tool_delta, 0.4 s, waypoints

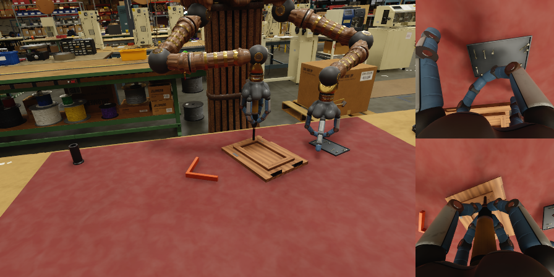R 191 450 1088, -1 100 3, 81 3 -58, 24, tips 0 -22 178, 24 -3 178, 3 21 178, -20 2 178. L 494 547 1063, 0 100 0, 91 0 -41, 0, tips 0 7 162, 123 0 174, 0 -8 162, -123 0 173. Base. Camera 589, -2 44 90, 100 5 0

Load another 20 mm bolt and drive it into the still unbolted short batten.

R500500507500500500485t501527483i462506473m493464474r537494474 L499498480501501497500t500498499i500500500m500504497r500500500 B500500500
